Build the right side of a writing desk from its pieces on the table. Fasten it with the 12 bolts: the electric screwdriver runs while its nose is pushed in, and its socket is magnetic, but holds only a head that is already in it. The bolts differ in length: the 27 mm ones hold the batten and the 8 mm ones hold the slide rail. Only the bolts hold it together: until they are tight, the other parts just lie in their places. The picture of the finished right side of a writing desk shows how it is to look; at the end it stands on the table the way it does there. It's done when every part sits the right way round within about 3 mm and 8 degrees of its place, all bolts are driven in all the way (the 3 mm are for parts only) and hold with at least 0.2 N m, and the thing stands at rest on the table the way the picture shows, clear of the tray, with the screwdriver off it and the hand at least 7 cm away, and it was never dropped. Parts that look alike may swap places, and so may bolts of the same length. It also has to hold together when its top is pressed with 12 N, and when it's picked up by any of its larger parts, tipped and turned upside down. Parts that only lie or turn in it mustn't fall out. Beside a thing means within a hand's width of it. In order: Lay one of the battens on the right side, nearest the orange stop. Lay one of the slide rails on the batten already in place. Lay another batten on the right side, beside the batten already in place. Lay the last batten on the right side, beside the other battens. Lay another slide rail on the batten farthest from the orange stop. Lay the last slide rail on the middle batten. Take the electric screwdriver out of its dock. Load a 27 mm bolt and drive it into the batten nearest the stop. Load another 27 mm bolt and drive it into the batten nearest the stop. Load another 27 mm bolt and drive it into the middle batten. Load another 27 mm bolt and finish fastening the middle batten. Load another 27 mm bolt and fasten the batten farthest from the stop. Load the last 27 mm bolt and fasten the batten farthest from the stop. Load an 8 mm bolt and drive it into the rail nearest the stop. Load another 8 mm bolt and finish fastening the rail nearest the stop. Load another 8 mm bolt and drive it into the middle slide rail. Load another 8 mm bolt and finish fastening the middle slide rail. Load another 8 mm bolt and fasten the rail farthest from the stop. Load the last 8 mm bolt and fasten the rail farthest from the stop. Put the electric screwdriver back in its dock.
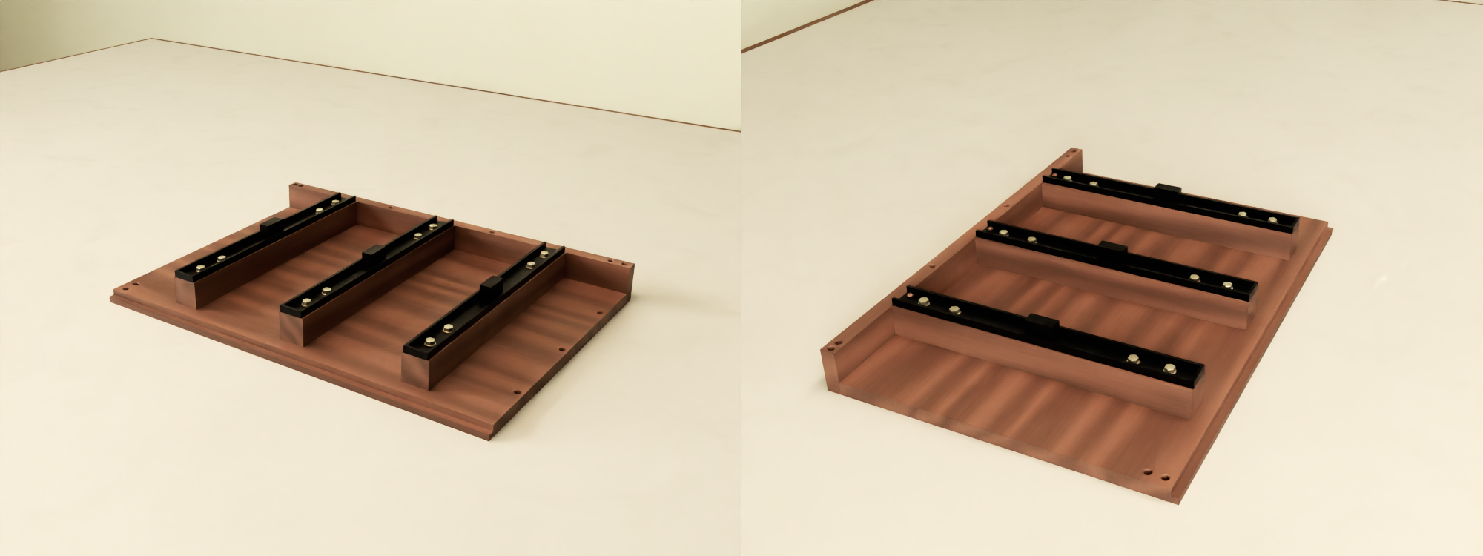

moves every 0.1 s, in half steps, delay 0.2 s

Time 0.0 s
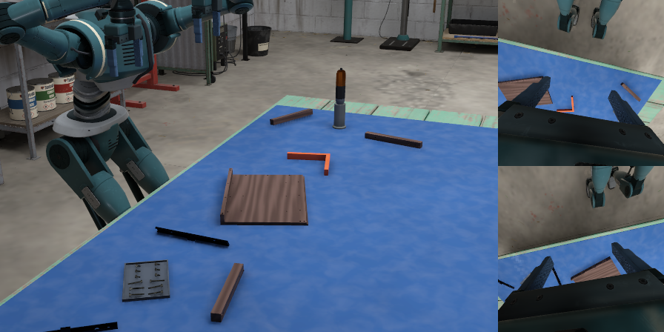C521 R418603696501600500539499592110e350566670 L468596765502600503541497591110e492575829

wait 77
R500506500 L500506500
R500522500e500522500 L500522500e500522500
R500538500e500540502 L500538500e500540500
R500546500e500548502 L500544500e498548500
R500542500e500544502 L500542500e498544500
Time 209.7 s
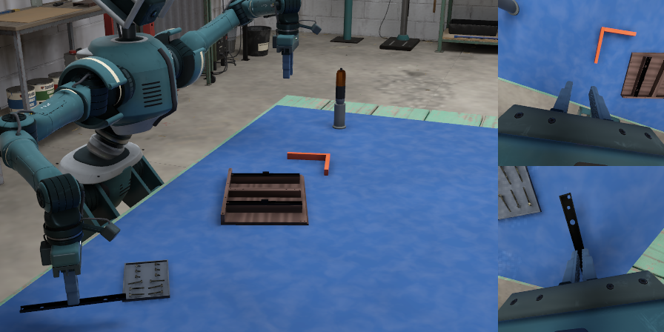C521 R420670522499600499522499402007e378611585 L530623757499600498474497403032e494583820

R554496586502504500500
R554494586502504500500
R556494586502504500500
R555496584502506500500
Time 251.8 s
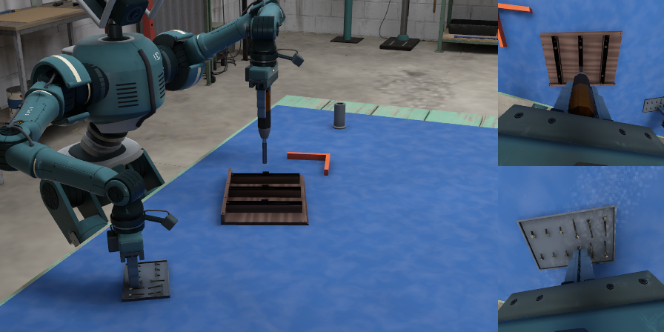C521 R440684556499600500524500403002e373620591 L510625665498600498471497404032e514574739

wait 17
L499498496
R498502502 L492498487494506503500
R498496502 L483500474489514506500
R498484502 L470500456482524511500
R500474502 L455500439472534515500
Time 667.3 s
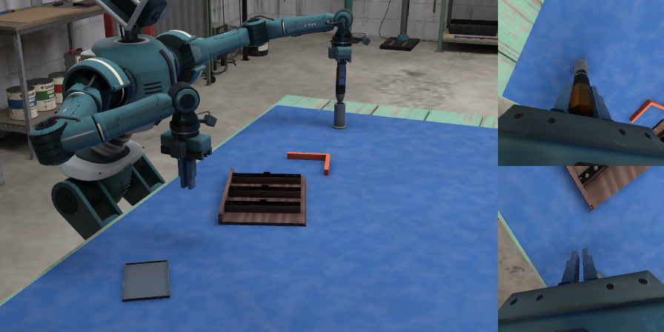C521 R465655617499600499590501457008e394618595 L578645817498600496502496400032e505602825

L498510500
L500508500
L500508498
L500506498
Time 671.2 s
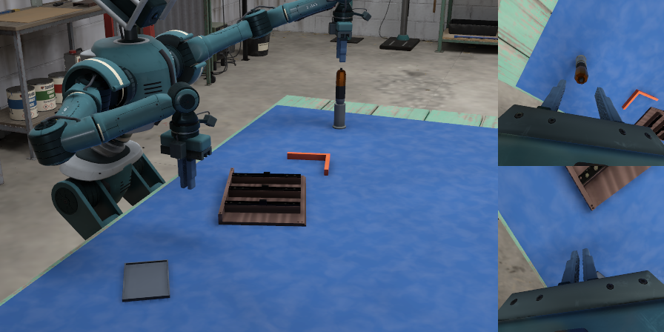C521 R464655617499600499590501457008e394618595 L578625817498600496502496400056e508594819

hold
hold
hold
hold
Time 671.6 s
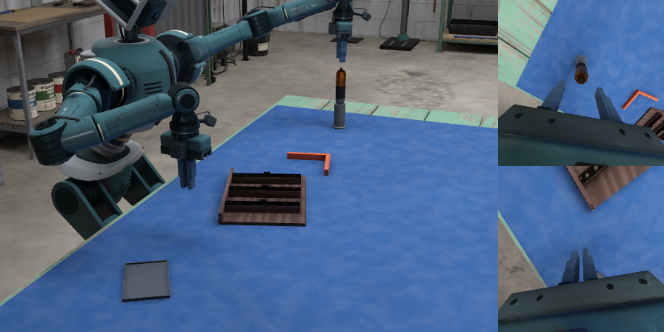C521 R464655617499600499590501457008e394618595 L578625817498600496502496400056e508594819

done
